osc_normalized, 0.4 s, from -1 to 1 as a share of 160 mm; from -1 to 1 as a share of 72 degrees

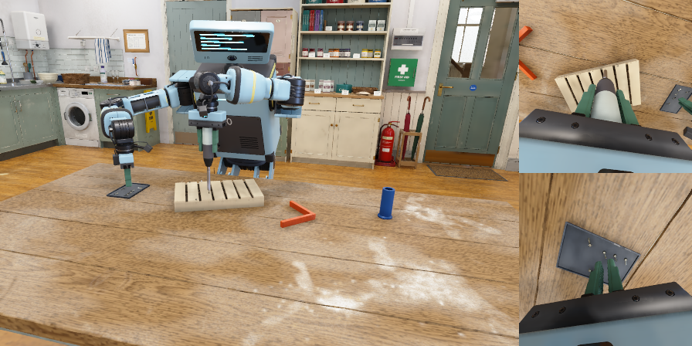R 530 -287 41, -1 0 -100, 80 61 -1, 10. L 597 70 220, -1 -1 -100, 0 -100 1, 35. Base. Camera 1623 489 491, -93 -22 -31, -24 97 2

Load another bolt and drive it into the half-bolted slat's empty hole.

[-0.008, 0.004, -0.121, 0.000, 0.000, 0.000, 0.82, 0.001, 0.008, -0.107, 0.004, 0.003, 0.000, 0.54, 0.000, 0.000, 0.000]
